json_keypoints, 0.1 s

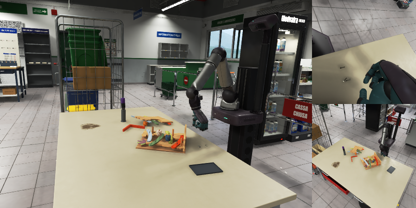R 442 171 124, 14 -27 -95, -52 80 -30, 4, tips 17 33 106, 18 61 108, 6 43 74, -10 40 66, -21 39 59. Base. Camera 1198 1263 573, -38 -90 -22, -92 38 3
{"arm": {"points": [425.5, 203.9, 238.0, 448.5, 161.5, 127.5, 435.7, 180.9, 120.1], "thumb": [17.1, 32.8, 106.3], "index": [17.9, 61.1, 107.8], "middle": [6.4, 43.1, 73.6], "ring": [-10.2, 40.4, 65.7], "little": [-21.2, 39.5, 59.5]}, "base": [0.0, 0.0, 0.000]}

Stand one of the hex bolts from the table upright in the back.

{"arm": {"points": [423.5, 203.8, 222.8, 446.9, 170.1, 109.4, 430.3, 186.9, 103.6], "thumb": [17.0, 33.1, 106.5], "index": [17.6, 60.9, 107.8], "middle": [6.3, 43.4, 73.5], "ring": [-10.1, 40.4, 65.3], "little": [-21.0, 39.5, 58.9]}}
